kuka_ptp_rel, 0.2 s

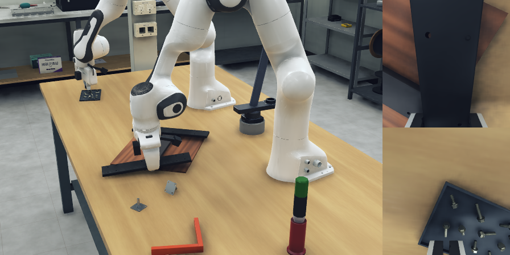R joints -21 37 -17 118 22 29 -63, 508 -733 33, 0 0 -100, -16 99 0, 7. L joints 27 23 -1 140 33 21 -196, 474 162 32, -11 -16 -98, 18 97 -17, 47. Camera 909 1616 789, -34 -86 -39, -93 38 -1

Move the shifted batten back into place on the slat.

R: GRIP(8.4)
L: PTP_REL {A1 1.77, A2 -3.17, A3 -1.64, A4 1.22, A5 -3.12, A6 1.70, A7 3.02}
L: GRIP(37.3)
